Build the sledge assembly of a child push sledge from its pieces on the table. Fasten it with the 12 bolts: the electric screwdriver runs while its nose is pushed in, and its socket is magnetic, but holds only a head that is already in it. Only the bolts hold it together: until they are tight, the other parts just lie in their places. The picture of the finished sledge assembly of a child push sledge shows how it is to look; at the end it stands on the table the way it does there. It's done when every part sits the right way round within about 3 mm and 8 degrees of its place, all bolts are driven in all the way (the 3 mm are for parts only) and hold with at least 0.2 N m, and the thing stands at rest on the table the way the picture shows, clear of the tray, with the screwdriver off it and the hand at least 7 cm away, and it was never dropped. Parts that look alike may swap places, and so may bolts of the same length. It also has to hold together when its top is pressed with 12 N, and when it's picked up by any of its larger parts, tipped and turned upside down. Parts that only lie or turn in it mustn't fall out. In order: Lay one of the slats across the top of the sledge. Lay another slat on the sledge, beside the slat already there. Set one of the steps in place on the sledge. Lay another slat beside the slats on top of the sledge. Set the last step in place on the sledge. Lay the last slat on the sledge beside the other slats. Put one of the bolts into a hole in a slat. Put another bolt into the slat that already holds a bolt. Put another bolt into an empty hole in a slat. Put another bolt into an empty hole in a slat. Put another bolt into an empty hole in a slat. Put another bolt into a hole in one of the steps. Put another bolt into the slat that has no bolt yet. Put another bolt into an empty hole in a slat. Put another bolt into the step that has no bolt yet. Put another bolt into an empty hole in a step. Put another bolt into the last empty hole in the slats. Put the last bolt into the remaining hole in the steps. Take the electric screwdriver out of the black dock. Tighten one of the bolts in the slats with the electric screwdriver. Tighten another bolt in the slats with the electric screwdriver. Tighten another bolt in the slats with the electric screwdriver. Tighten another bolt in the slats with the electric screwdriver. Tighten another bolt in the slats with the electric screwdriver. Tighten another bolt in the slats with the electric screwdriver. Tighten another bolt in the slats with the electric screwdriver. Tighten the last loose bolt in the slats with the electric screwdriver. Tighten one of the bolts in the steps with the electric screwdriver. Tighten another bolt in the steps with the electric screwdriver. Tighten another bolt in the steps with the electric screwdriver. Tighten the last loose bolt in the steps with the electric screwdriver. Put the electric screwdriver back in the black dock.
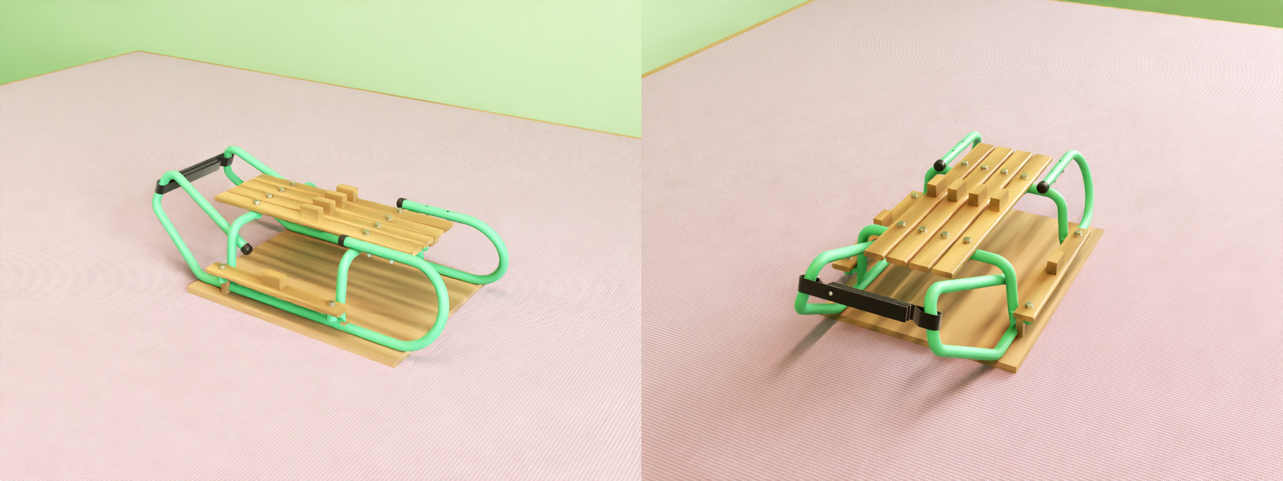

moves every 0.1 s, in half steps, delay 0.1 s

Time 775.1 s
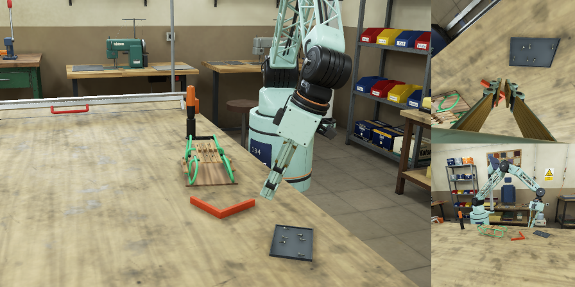C518 R538614510473596510474503403011e566465597

R525540463494472486500
R518538471495476488500
R516536476495482490500
R508526485495490493500
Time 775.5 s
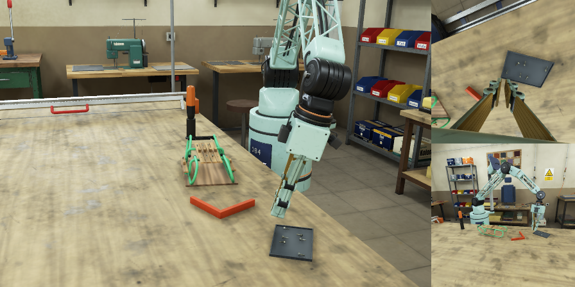C518 R542623503479598504492503400011e566469594

R504516493
R499508499
R500504500
hold
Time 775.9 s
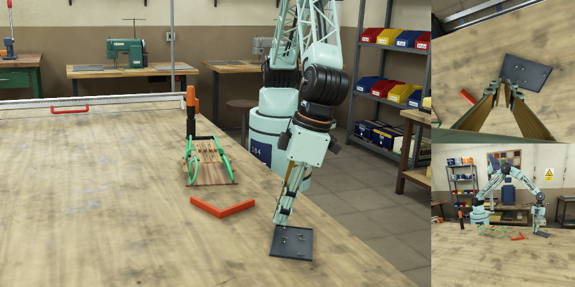C518 R543625502481598503494501400011e565470593

hold
hold
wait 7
R500500500500498500500
hold
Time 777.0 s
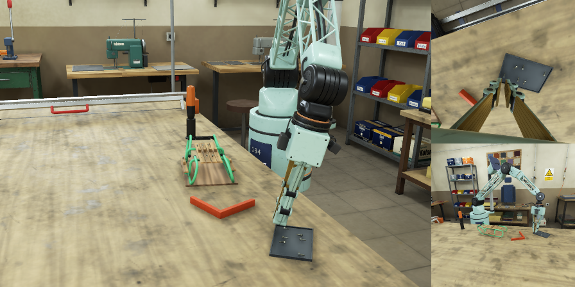C518 R543625502481598502494501400011e565470593

hold
hold
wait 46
R503506500498502496500
R504512501498502493500
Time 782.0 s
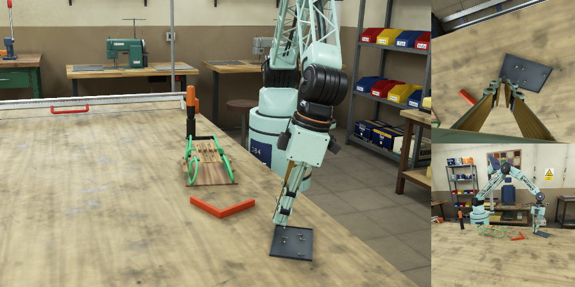C518 R543625502482598502494501400011e565470593

R501514501
R501510499
R500506500
R499502499
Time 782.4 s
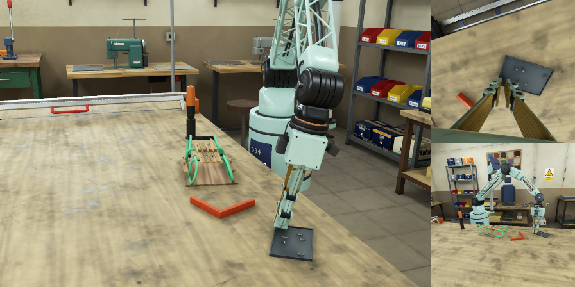C518 R544628502484599502494501400011e564471593

R498502496
R498502490
R498500490
R498500493
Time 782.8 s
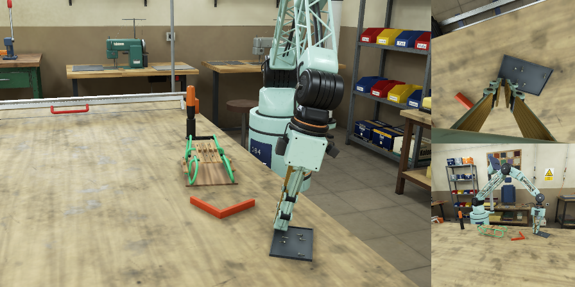C518 R543628501484599502494501400011e564472592

R498498493499502499500
R498500493
hold
hold
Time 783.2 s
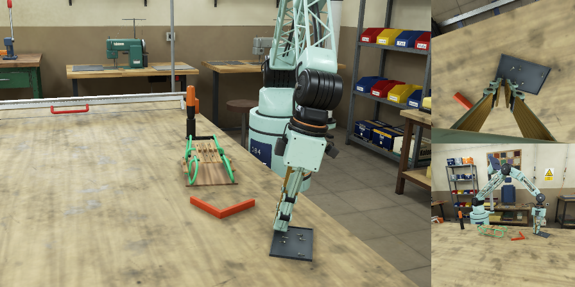C518 R543628500485599502493500400011e563472591

R500500503
R502500504
R502498504
hold
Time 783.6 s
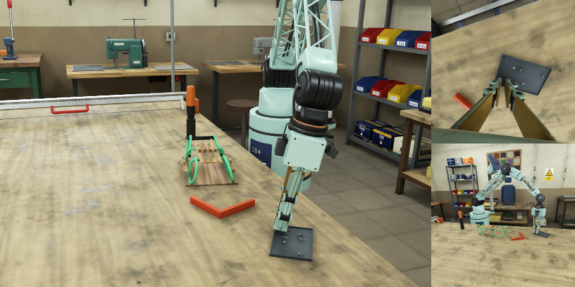C518 R543628500485599501493500400011e564472592

hold
hold
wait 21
R500500500500496500500
R500500497500492500500
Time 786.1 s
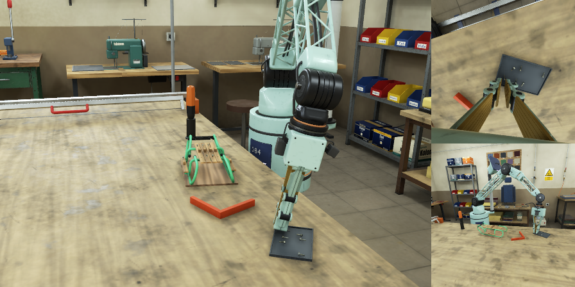C518 R543628501485599501494500400011e564472592

R500500497500486500500
R500502497500478500500
R500500497500476500500
R501500496500478500500
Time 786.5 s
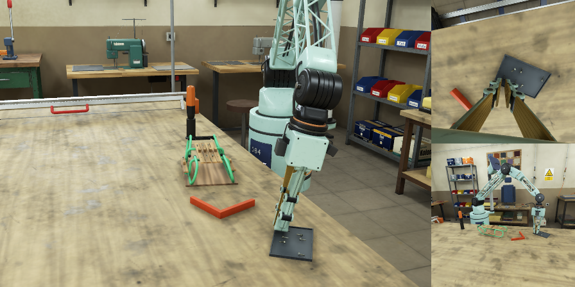C518 R543628500485599499506500400011e564471592

R500502497500484500500
R500504497499488501500
R499506499499492501500
R500508500500498500489
